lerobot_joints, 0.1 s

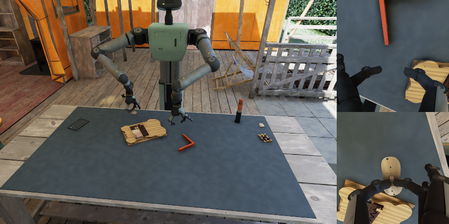R joints 65 61 -114 119 -53 -31 -13, 307 -287 69, -1 1 -100, -89 45 1, 2, tips 0 -12 128, 23 78 145, 0 8 130, -23 78 145. L joints 73 21 -104 83 -72 -13 -88, 496 115 99, -4 5 -100, 50 -87 -7, 44, tips 0 32 129, 23 -102 129, 0 -30 131, -23 -102 129. Torso joints 870. Base. Camera 1803 200 987, -85 -10 -52, -12 99 0
{"right_j1.pos": 64.9, "right_j2.pos": 60.6, "right_j3.pos": -113.9, "right_j4.pos": 118.7, "right_j5.pos": -52.8, "right_j6.pos": -30.9, "right_j7.pos": -12.9, "right_grip.pos": 2, "right_thumb_x.pos": 0.0, "right_thumb_y.pos": -12.1, "right_thumb_z.pos": 128.2, "right_index_x.pos": 23.0, "right_index_y.pos": 77.8, "right_index_z.pos": 144.8, "right_middle_x.pos": 0.0, "right_middle_y.pos": 7.8, "right_middle_z.pos": 130.2, "right_ring_x.pos": -23.0, "right_ring_y.pos": 77.9, "right_ring_z.pos": 145.4, "left_j1.pos": 72.9, "left_j2.pos": 21.1, "left_j3.pos": -104.1, "left_j4.pos": 82.8, "left_j5.pos": -71.6, "left_j6.pos": -13.1, "left_j7.pos": -88.2, "left_grip.pos": 35, "left_thumb_x.pos": 0.0, "left_thumb_y.pos": 31.9, "left_thumb_z.pos": 128.8, "left_index_x.pos": 23.0, "left_index_y.pos": -102.4, "left_index_z.pos": 129.0, "left_middle_x.pos": 0.0, "left_middle_y.pos": -30.3, "left_middle_z.pos": 130.9, "left_ring_x.pos": -23.0, "left_ring_y.pos": -102.3, "left_ring_z.pos": 129.1, "t1.pos": 869.9, "forward.pos": 0.0, "left.pos": 0.0, "turn_left.pos": 0.0}

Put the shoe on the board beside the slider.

{"right_j1.pos": 66.1, "right_j2.pos": 54.8, "right_j3.pos": -111.8, "right_j4.pos": 116.5, "right_j5.pos": -56.8, "right_j6.pos": -29.2, "right_j7.pos": -2.2, "right_grip.pos": 0, "right_thumb_x.pos": 0.0, "right_thumb_y.pos": -5.3, "right_thumb_z.pos": 124.2, "right_index_x.pos": 23.0, "right_index_y.pos": 78.2, "right_index_z.pos": 144.7, "right_middle_x.pos": 0.0, "right_middle_y.pos": -4.0, "right_middle_z.pos": 123.0, "right_ring_x.pos": -23.0, "right_ring_y.pos": 78.3, "right_ring_z.pos": 145.0, "left_j1.pos": 72.9, "left_j2.pos": 21.1, "left_j3.pos": -104.1, "left_j4.pos": 82.8, "left_j5.pos": -71.6, "left_j6.pos": -13.1, "left_j7.pos": -88.2, "left_grip.pos": 35, "left_thumb_x.pos": 0.0, "left_thumb_y.pos": 32.5, "left_thumb_z.pos": 128.7, "left_index_x.pos": 23.0, "left_index_y.pos": -102.4, "left_index_z.pos": 128.9, "left_middle_x.pos": 0.0, "left_middle_y.pos": -30.3, "left_middle_z.pos": 130.8, "left_ring_x.pos": -23.0, "left_ring_y.pos": -101.7, "left_ring_z.pos": 129.5, "t1.pos": 869.7, "forward.pos": 0.0, "left.pos": 0.0, "turn_left.pos": 0.0}
